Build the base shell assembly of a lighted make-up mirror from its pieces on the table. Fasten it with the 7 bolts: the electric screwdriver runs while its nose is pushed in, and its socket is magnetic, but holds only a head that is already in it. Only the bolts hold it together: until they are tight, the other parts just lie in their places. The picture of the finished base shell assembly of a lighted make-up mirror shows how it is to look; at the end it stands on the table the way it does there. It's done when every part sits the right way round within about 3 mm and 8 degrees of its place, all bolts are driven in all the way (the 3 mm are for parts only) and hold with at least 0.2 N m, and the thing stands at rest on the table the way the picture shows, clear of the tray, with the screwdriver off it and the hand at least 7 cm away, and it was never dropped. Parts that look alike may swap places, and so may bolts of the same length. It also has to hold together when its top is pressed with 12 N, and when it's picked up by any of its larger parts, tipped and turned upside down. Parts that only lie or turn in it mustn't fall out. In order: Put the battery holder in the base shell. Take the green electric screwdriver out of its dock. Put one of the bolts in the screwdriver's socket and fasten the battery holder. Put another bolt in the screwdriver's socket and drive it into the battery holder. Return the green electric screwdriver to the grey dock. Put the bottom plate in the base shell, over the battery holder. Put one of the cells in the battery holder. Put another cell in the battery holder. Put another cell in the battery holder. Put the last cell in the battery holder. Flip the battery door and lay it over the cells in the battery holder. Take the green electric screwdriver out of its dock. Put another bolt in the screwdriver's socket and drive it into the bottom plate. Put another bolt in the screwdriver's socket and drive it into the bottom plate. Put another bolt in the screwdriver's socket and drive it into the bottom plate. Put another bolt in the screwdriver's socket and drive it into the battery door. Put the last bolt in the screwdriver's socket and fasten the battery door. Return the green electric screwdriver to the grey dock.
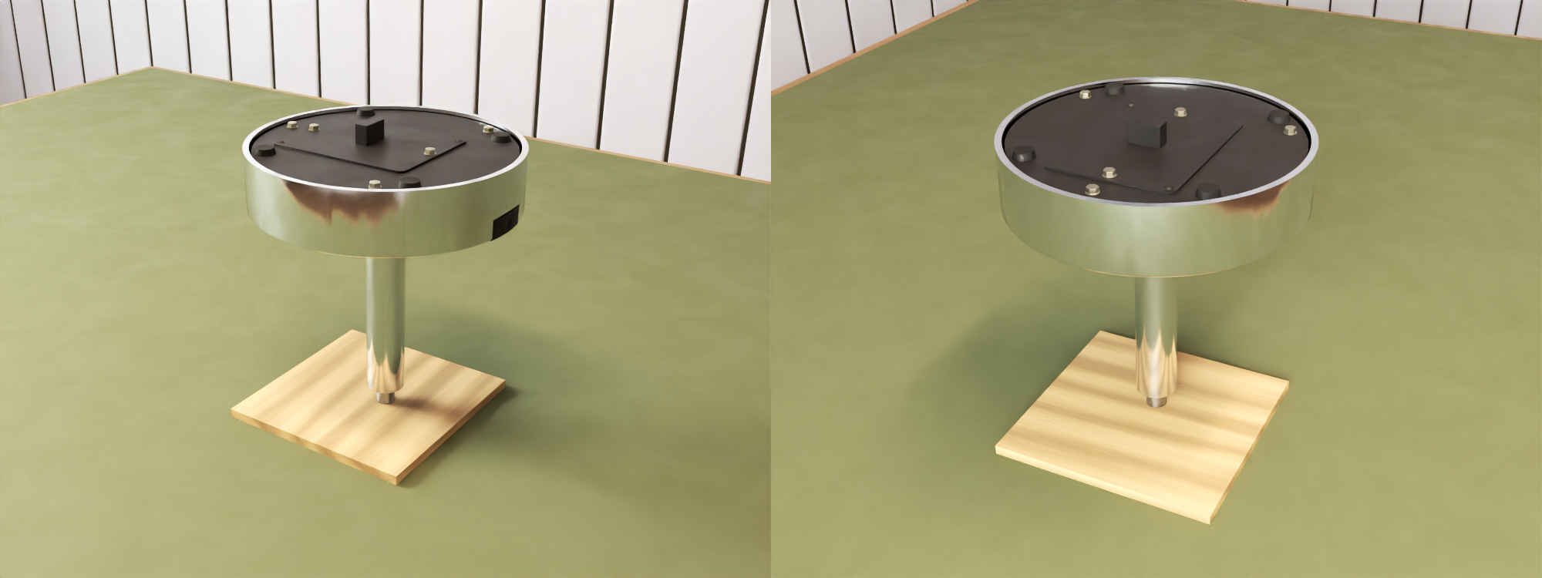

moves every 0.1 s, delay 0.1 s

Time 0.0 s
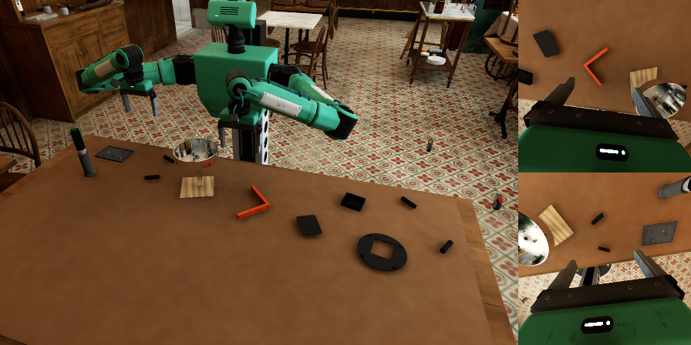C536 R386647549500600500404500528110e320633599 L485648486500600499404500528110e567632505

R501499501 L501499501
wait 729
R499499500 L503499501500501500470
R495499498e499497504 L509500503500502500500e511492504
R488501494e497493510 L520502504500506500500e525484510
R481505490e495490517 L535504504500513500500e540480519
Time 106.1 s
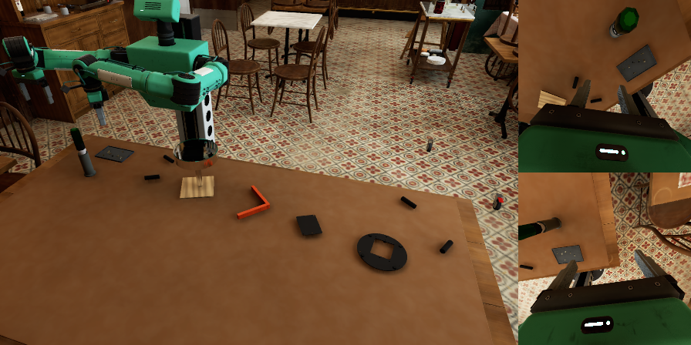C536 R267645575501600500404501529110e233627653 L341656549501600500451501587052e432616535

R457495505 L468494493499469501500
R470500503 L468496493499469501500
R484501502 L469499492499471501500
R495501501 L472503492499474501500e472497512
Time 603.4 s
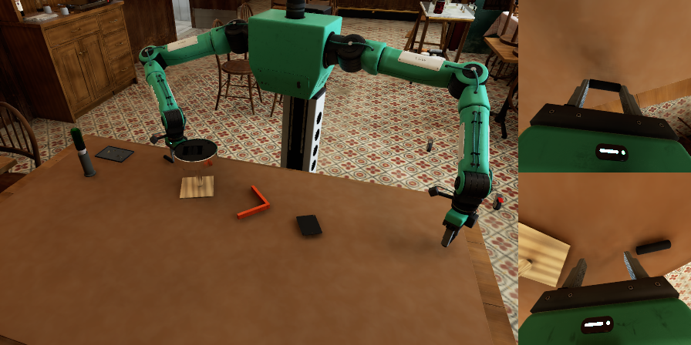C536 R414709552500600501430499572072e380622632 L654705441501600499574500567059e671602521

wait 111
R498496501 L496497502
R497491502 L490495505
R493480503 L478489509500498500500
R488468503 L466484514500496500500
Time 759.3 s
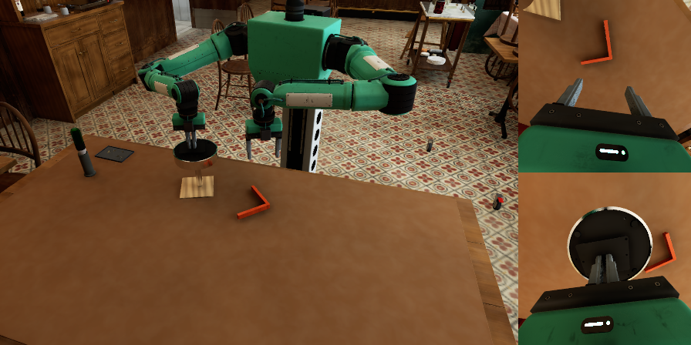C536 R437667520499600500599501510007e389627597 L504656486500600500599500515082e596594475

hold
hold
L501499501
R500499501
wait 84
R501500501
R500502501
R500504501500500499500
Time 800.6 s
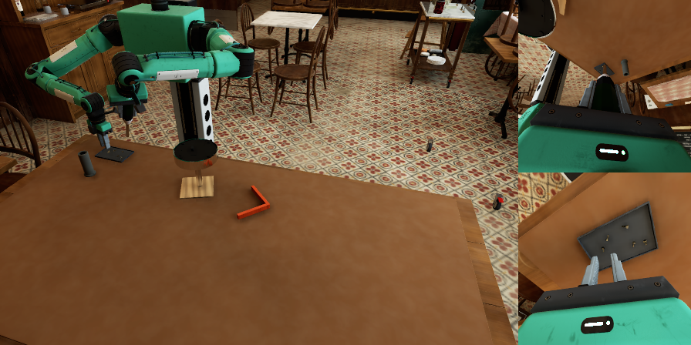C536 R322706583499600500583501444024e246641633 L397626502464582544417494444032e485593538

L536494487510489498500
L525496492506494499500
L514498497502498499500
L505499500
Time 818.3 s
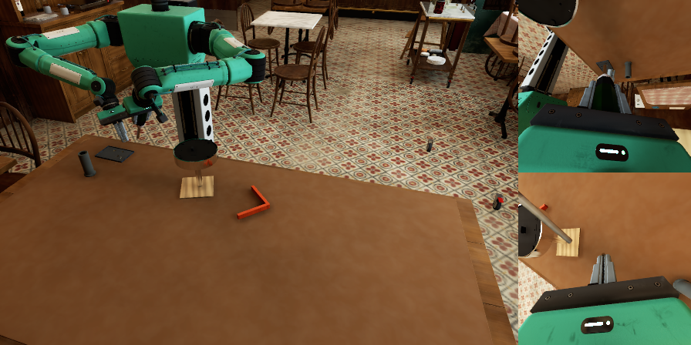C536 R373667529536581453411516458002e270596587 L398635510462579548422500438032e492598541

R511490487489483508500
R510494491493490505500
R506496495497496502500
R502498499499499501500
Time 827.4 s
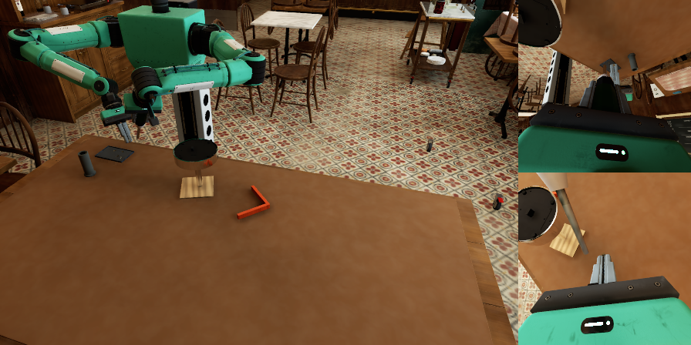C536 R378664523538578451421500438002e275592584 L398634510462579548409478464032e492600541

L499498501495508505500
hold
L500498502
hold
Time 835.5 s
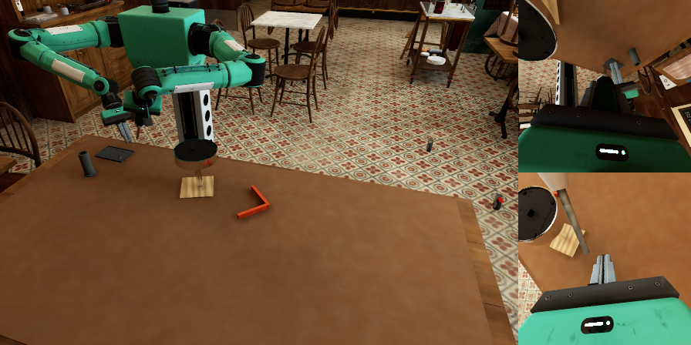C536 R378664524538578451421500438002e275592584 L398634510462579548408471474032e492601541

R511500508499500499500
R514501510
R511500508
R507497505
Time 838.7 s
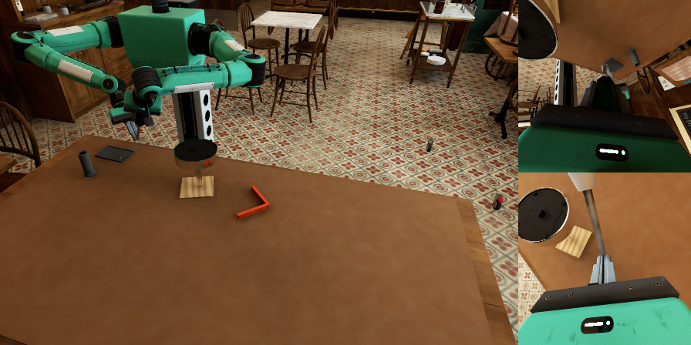C536 R385664527539577450421500438002e278593581 L398635510462579548408472472032e492601541

R500496500
hold
hold
hold
hold
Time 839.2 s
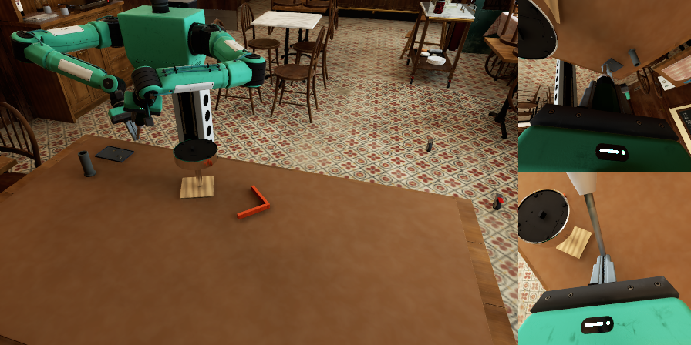C536 R385663526539577450421500438002e279593581 L398634510462579548408472472032e492601541

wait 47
R500499501499500500514
R500499501499500500510
hold
hold
hold
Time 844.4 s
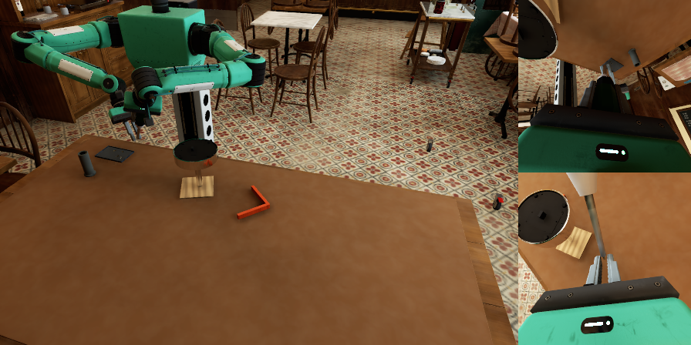C536 R385663526539577450421499438012e279593581 L398635510462579548408472472032e492601541

R497503504 L501494500
R494508507 L504490498
R490510512504505497500 L514486496497500498500e504490502
R487510516508512494512 L526486495494500495500
R486509518512519491500 L539486496489500491500
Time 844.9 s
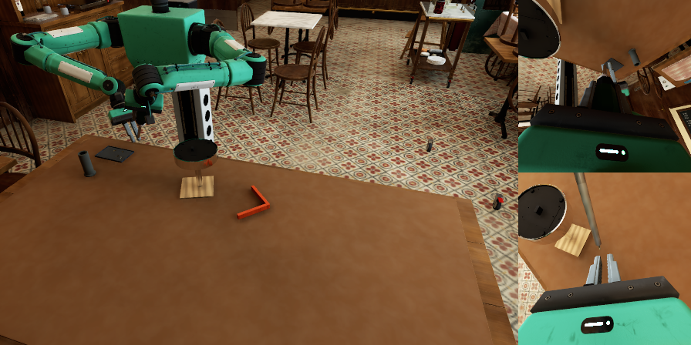C536 R382667529539578451418504442012e275597583 L402631508464581545407474473032e495597543

R487507516515524488500 L548488497485500488500
R487506514516527487500 L554490499483500487500e530484520
R487506514516528488500e490518508 L557493501484500487500
R487507514516529488500 L557495501484500486500
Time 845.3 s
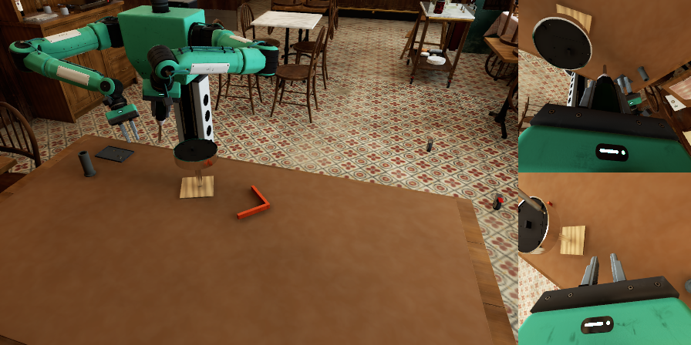C536 R376670535535582455407528478024e269606587 L423627507479594526404484478032e509591552

R487506514516529488500 L556497500483500486500
R486507514515529489500 L548502501485500488500
R486506514515529489500 L539507502489500491500
R487507514515529490500 L524509502494500494500
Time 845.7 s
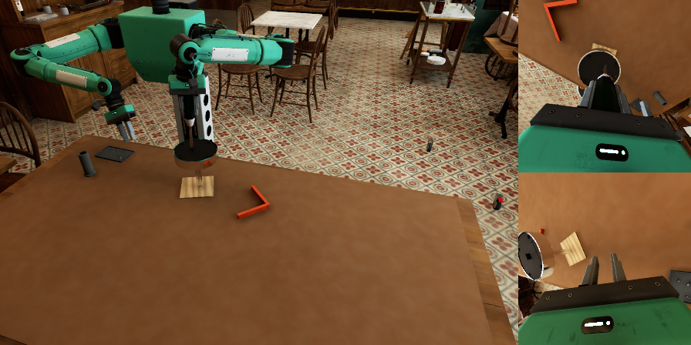C536 R371673541531586460414543527024e265614592 L446628507496600504402497479032e521591562

R487508512514530490500 L510509501
R487508512514531491500 L501505501499500499500
R486508513513531491500e495513509
R487507514513531492500
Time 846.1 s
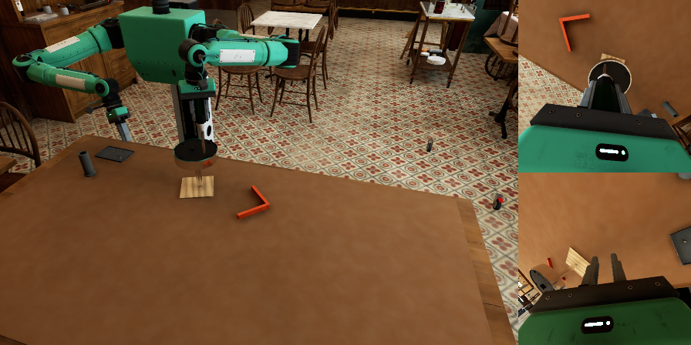C536 R365677546527590466443543570024e262620596 L450632506500600500402500479032e523592564

R488508513513531492500
R488509512512531493500
R487509513512532493500
R487508513511532494500
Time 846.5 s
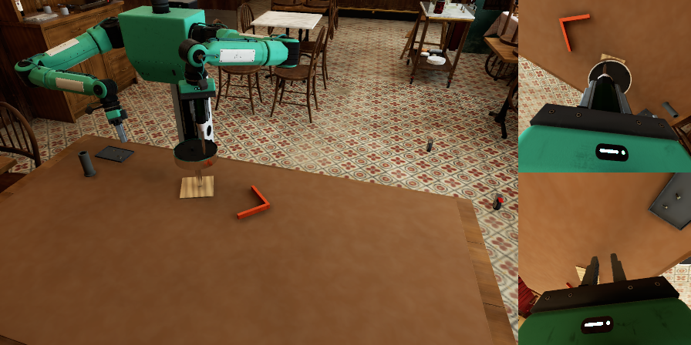C536 R360681551523593471486532594024e260627600 L450632507500600500402500479032e523592564

R487508512511532494500 L499498502
R488509512511533495500
R488510512510533495500
R487509513509533496500e497511510
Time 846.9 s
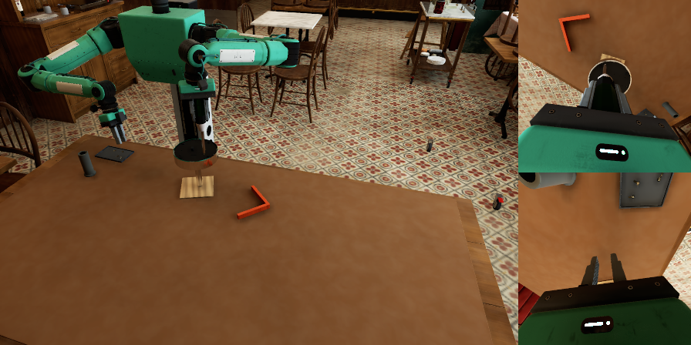C536 R355685556518596477534516593024e259633604 L450632507500600500402500479032e523592564

R486509514509533496500
R487510513509533496500
R488511512509534497500
R488511512509534498500
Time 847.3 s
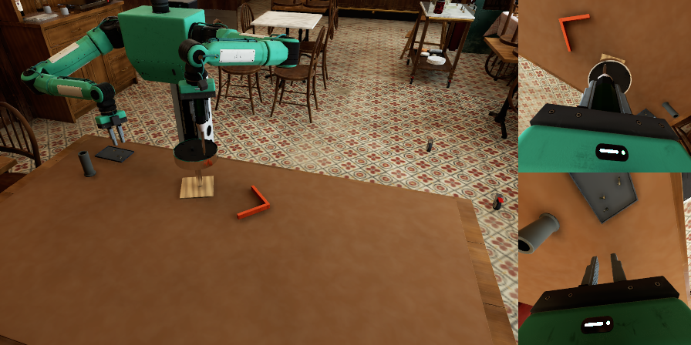C536 R349689561514597482575501566024e257639609 L450632507500600500402500479032e523592564

R488511512508534498500
R488511511507534499500
R488511511507534500500e500510509
R488511511507534500500
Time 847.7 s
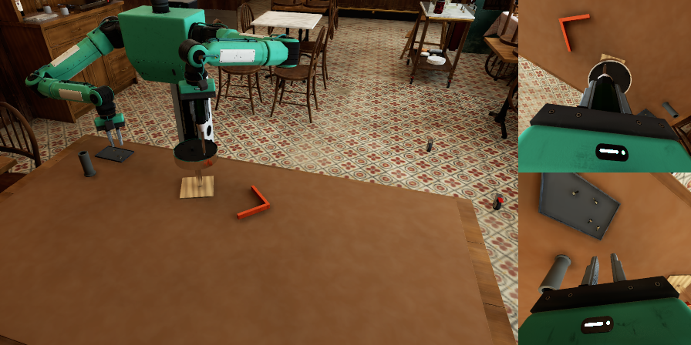C536 R344694565508599488598494521024e257644614 L450632507500600500402500479032e523592564

R489511511506534500500
R489512511506534501500
R489511511506534501500
R490511511505533502500
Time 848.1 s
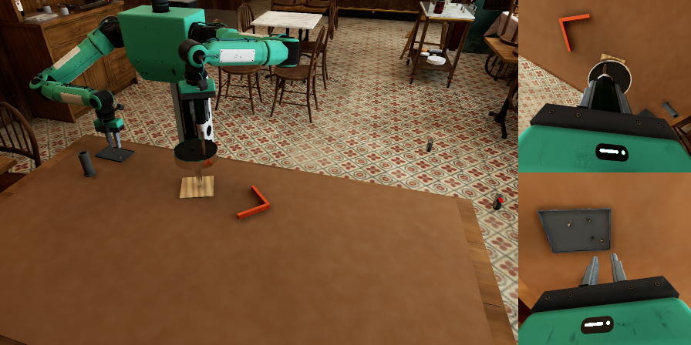C536 R339700570503600496593496464024e257650619 L450632507500600500402500479032e523591564

R491511510504530502500
R493512508503523502500
R493512506502514501500
R495508504500506501500
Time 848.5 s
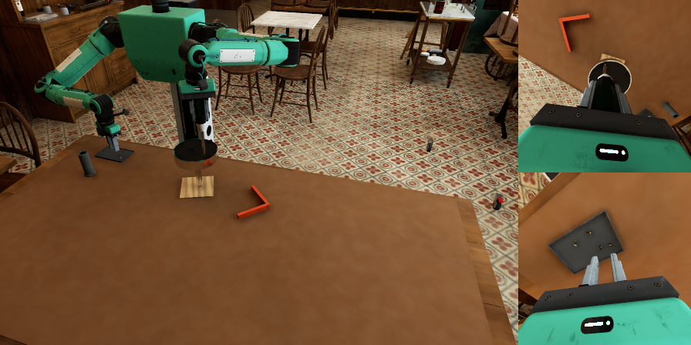C536 R336705573500600500577500436024e258654623 L450632507500600500402500479032e523591564

hold
R500499502500500500500
R500499501
hold
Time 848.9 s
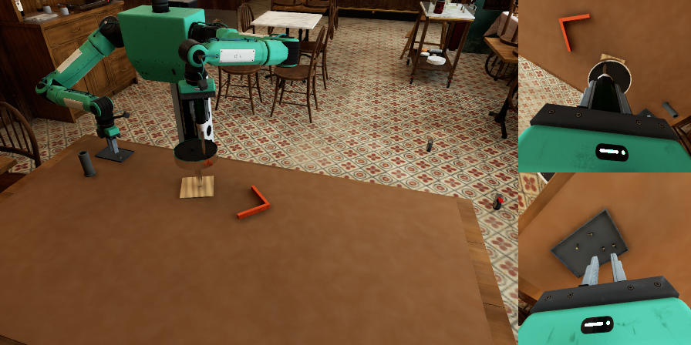C536 R336706574499600500575501433024e258654624 L450632507500600500402500479032e523591564

hold
hold
hold
hold
hold
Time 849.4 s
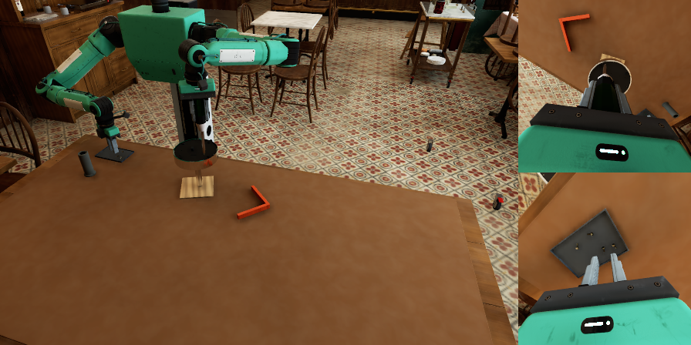C536 R336706574499600500575501434024e258654624 L450632507500600500402500479032e523591564

hold
hold
hold
hold
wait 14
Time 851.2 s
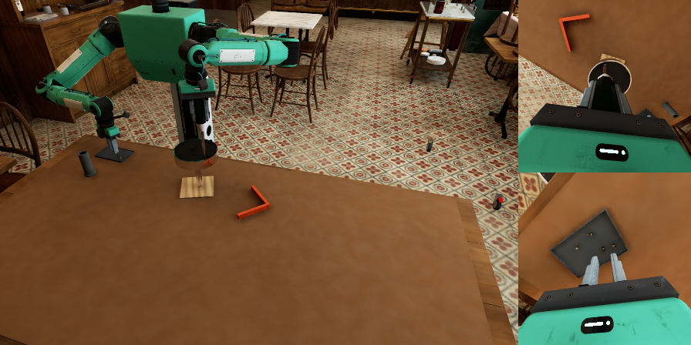C536 R336706574499600500575501434024e258654624 L450632507500600500402500479032e523591564

hold
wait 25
L499499502
L499503502
L498507502
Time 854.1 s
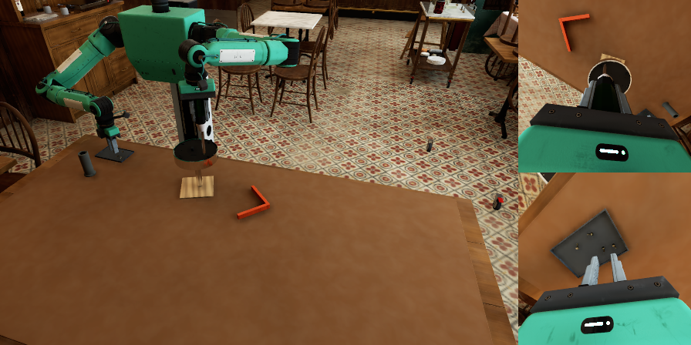C536 R336706574499600500575501434024e258654624 L450633507500600500402500479032e523592564

L498507502
L498505502
hold
hold
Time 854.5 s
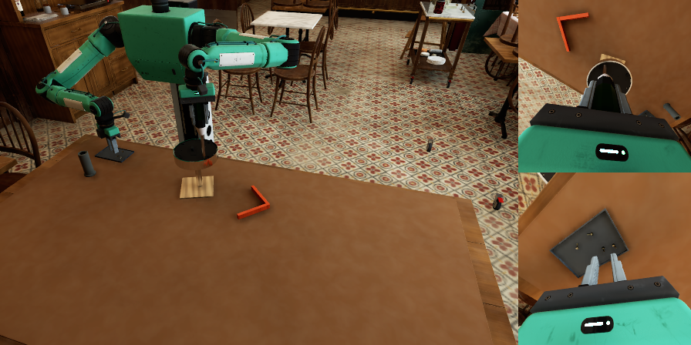C536 R336706574499600500575501434024e258654624 L450636507500600500402500479032e523593564

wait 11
L499499501
L500501501
L500502501
L500501501
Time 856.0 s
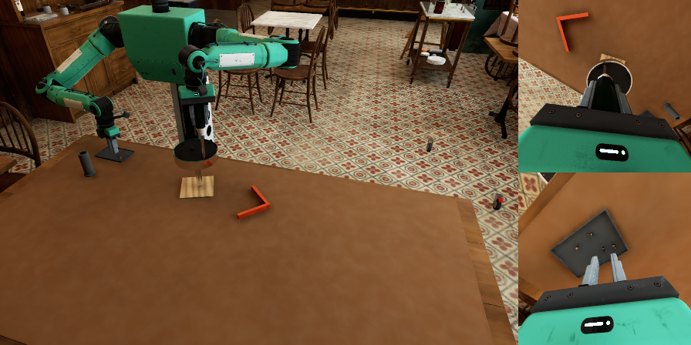C536 R336706574499600500575501434024e258654624 L450637507500600500402500479032e523593564

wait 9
L500498501
L500499501
L500501501
L500504501
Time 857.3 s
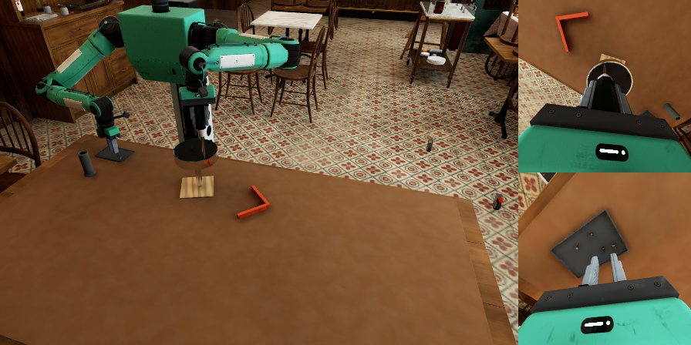C536 R335706574499600500575501434024e258654624 L450637507500600500402500479032e523593564

L500505501
L500506501
L499506501
hold
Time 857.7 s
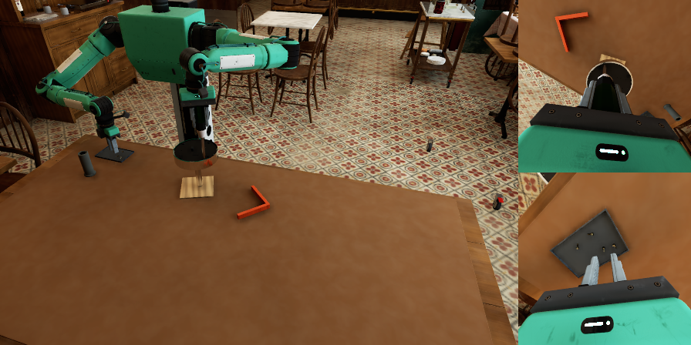C536 R335706574499600500575501434024e258654624 L450638507500600500402500479032e523594564

L500505501
L500505501
L500505502
hold
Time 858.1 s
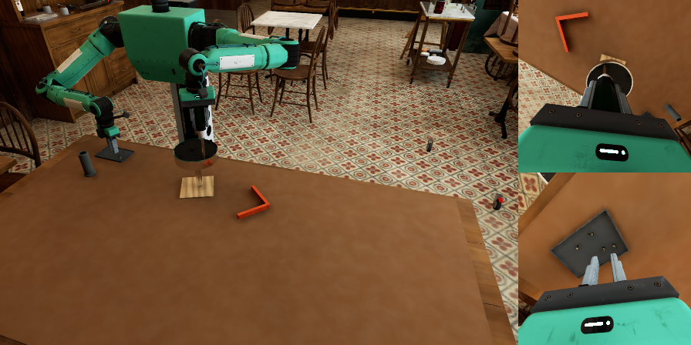C536 R335706574499600500575501434024e258654624 L450638507500600500402500479032e523594564

hold
hold
hold
hold
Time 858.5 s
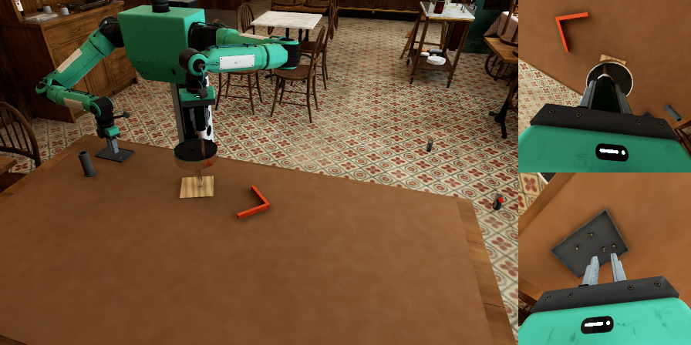C536 R335706574499600500575501434024e258654624 L450638507500600500402500479032e523594564

hold
hold
hold
L500504501
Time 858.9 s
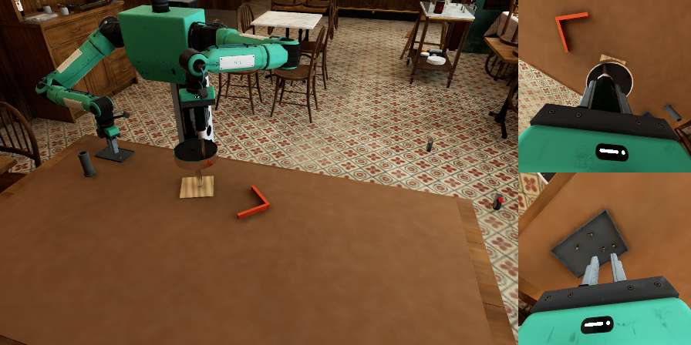C536 R335706574499600500575501434024e258654624 L450639507500600500402500479032e523594564

hold
hold
L500504501
hold
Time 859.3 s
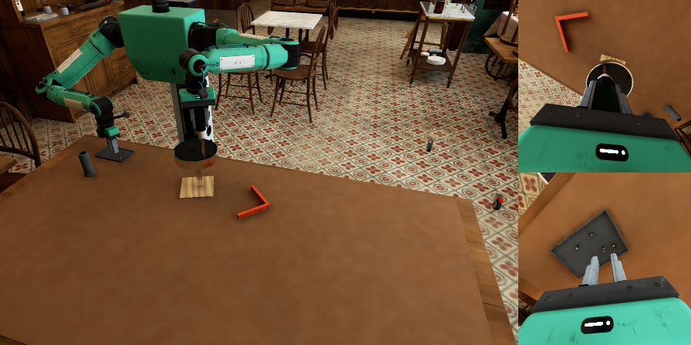C536 R335706574499600500575501434024e258654624 L450639507500600500402500479032e523594564

hold
L500504502
hold
L500504502
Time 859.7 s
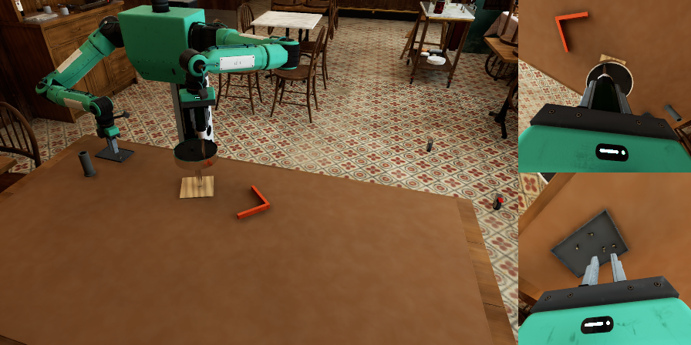C536 R335706574499600500575501434024e258654624 L450639507500600500402500479032e523594564

hold
L500504501
hold
hold
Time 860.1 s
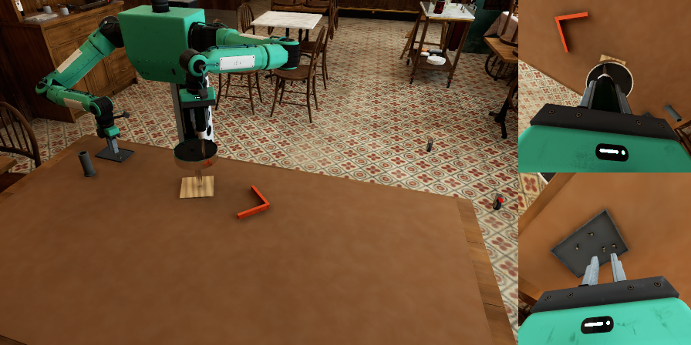C536 R335706574499600500575501434024e258654624 L450639507500600500402500479032e523594564

hold
hold
hold
hold
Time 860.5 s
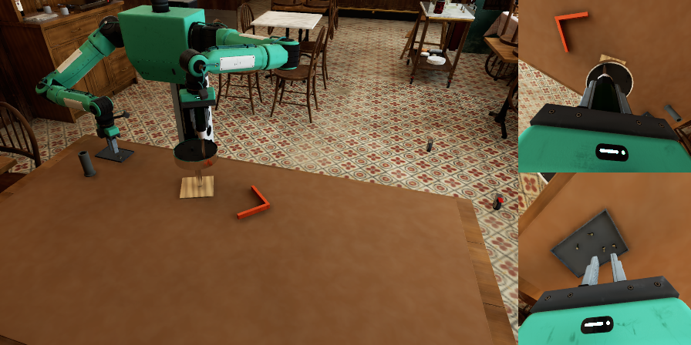C536 R335706574499600500575501434024e258654624 L450639507500600500402500479032e523594564

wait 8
L500503502
L500500502
L500498501
L500497501
L500497502
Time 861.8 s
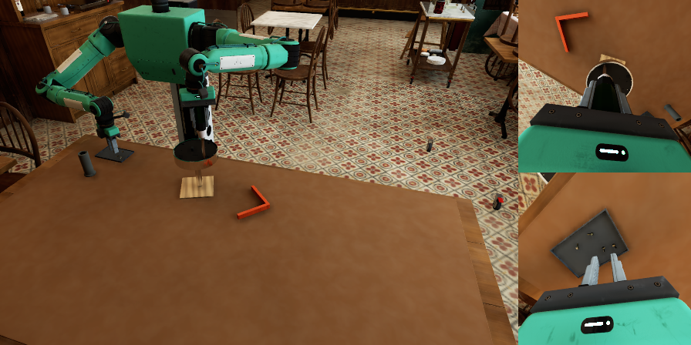C536 R335706574499600500575501434024e258654624 L450638507500600500402500479032e523594564

L500498502
L500497502
hold
hold
hold
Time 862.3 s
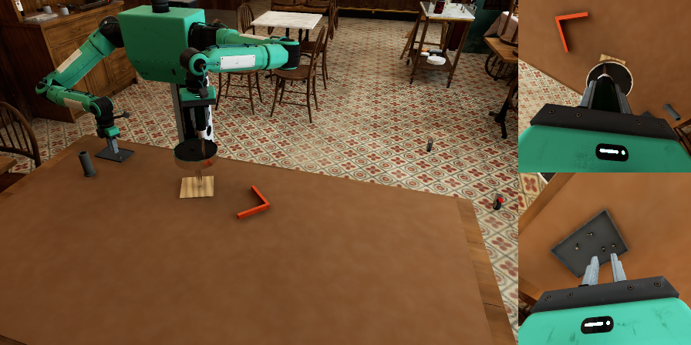C536 R336706574499600500575501434024e258654624 L450638507500600500402499479032e523594564

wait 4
L499495502
hold
L499494501
L499495501
L499496501
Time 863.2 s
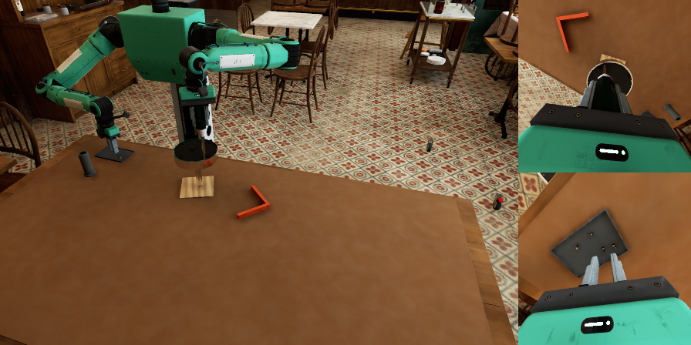C536 R336706574499600500575501434024e258654624 L450637507500600500402500479032e523593564

L499496502
L499495502
hold
hold
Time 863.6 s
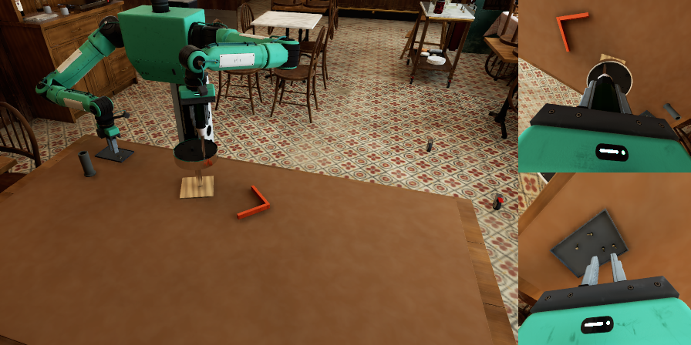C536 R336706574499600500575501434024e258654624 L450636507500600500402500479032e523593564

hold
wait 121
R499502501500500500485 L500497501
R499507501500501500500 L500495501
R499513501500502500500e500502501
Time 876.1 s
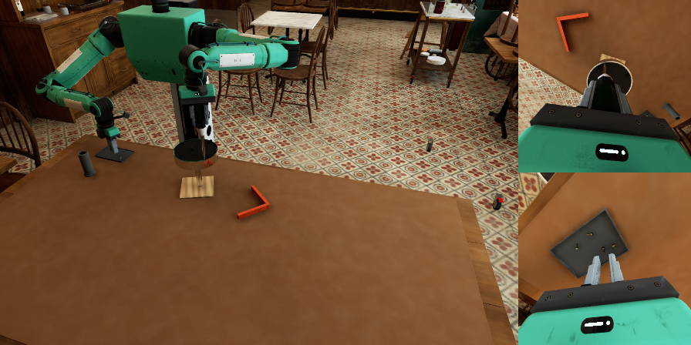C536 R335708574499600500574501433007e258655624 L450636507500600500402500479032e523593564

R499516501500503500500 L499496501
R498515501
R499512502
R500508502
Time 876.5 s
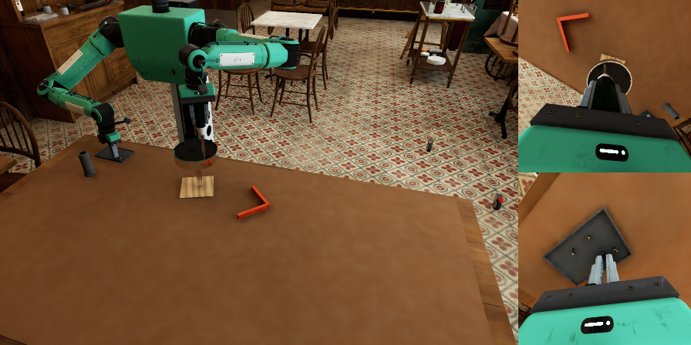C536 R335714574499600501573501431007e258656625 L450635507500600500402500479032e523593564

hold
R500501501
R500501501499500500493
hold
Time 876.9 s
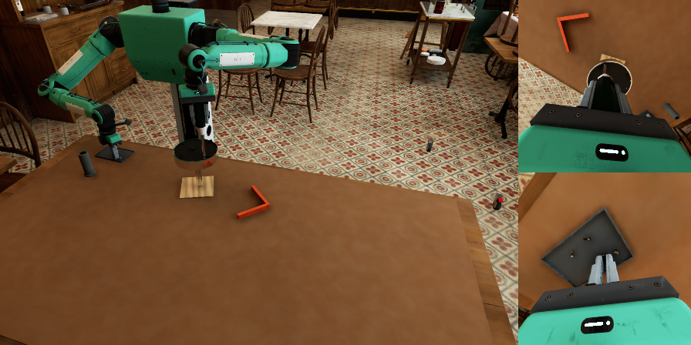C536 R335715574499600500573501431002e259657625 L450635507500600500402500479032e523593564

hold
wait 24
R499500501
R499494501 L495494501501500500500
R499485500500499500500 L489491500502498501500
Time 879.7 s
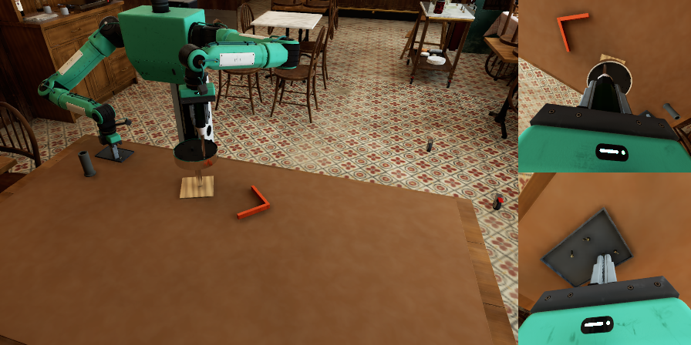C536 R335714574499600500573501431002e258656625 L450635507500600501402500479032e522593563

R503476496499493499500 L477487498505495504500
R507472494498485498500 L467485496509492507500e477493479
R508476492497476498500 L458487493513489509500
R508482491496469498500 L452490493515487509500
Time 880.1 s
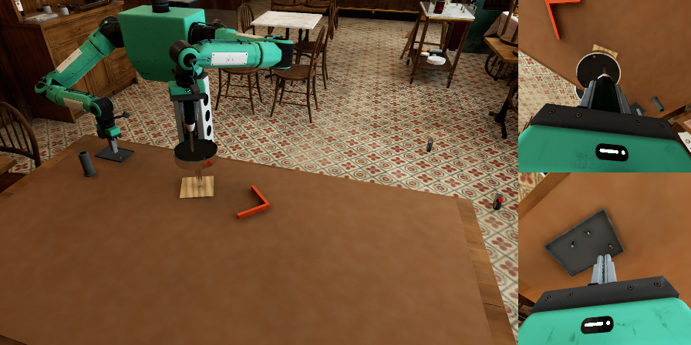C536 R338704571501600497585497448002e258652621 L437630504490599513405495468032e514591555

R508485491495466498500 L448495496516487509500
R508485491494465499500 L447497499516487509500e465503476
R508486491494465499500 L449502506517488508500
R508486490494465499500 L451505512518488507500
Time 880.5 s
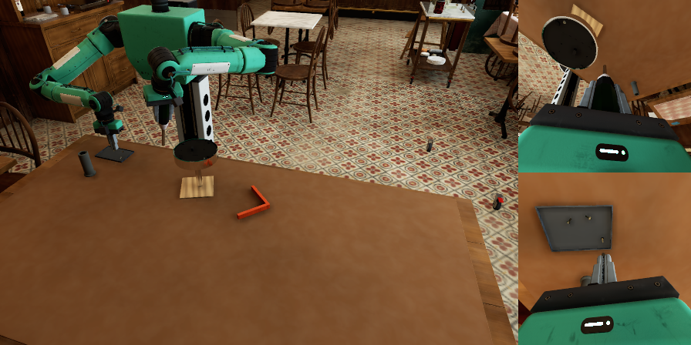C536 R341698566506599491600494497002e257645616 L415630503474590534414494449032e500593545

R509486490493466500500 L457509516517490506500
R510486490492466501500 L464509517514492505500e483512491
R510487490492465501500 L475507515509494503500
R510487490492466502500 L487503511504497502500
